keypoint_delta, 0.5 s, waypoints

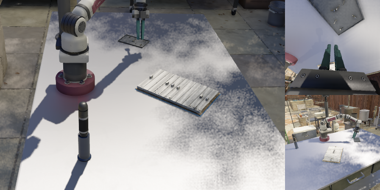R 45 855 1808, 4 92 -38, 95 8 30, 11. Camera 925, 4 56 83, 100 -7 0

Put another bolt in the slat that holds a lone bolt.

R487526546485514546488509522
